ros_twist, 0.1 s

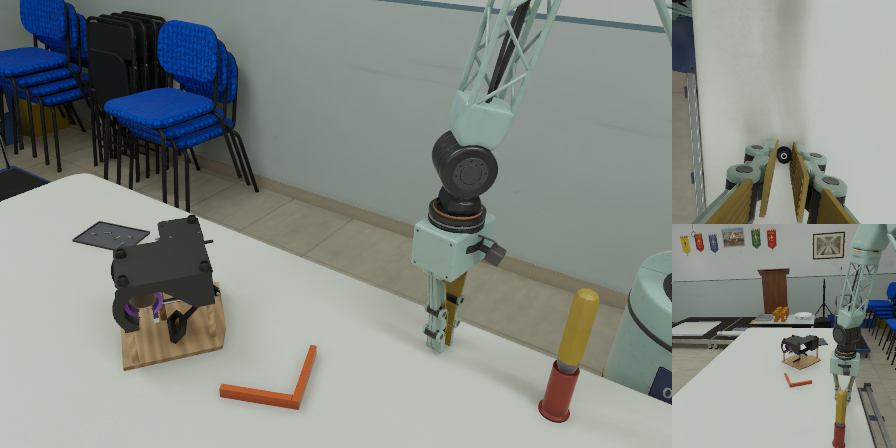R 331 -408 786, 0 1 -100, 98 -18 0, 16. Base. Camera 1094 -139 1461, -73 -48 -49, -55 83 2

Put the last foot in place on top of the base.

twist: {linear: {x: 0.000, y: 0.000, z: 0.015}, angular: {x: 0.00, y: 0.00, z: 0.00}}
gripper: {position: 0.009}
cmd_vel: {linear: {x: 0.000, y: 0.000}, angular: {z: 0.00}}
